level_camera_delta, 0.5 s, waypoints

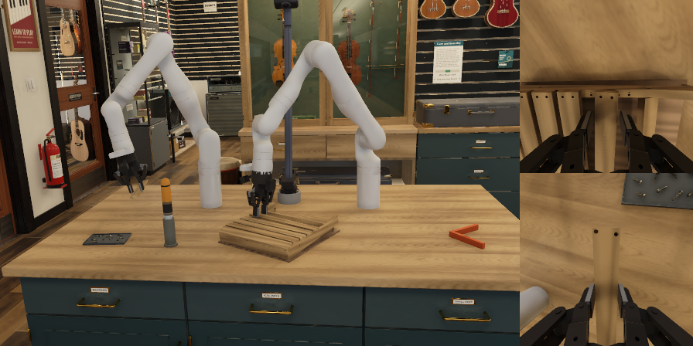R -504 493 1825, 21 98 -2, -97 21 -10, 31. L -20 556 1678, -8 100 -4, 64 9 77, 39. Camera 633, -1 24 97, 100 4 0

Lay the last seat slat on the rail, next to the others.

R547468462509539482491 L493496510486495512500
